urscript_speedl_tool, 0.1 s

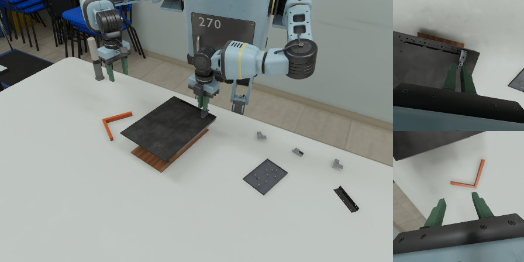R -286 589 972, 0 100 0, -63 0 -77, 56. L 44 680 904, 1 100 1, 80 0 -60, 11. Base. Camera 826, 2 67 74, 100 -3 0

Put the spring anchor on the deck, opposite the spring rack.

speedl(in_tool([0.000, 0.000, 0.000, 0.00, 0.00, 0.00]), a=5) # right
rq_move(124) # right
speedl(in_tool([-0.002, 0.040, -0.119, 0.00, -0.01, -0.18]), a=5) # left
rq_move(230) # left
set_base([0.000, 0.000, 0.00])
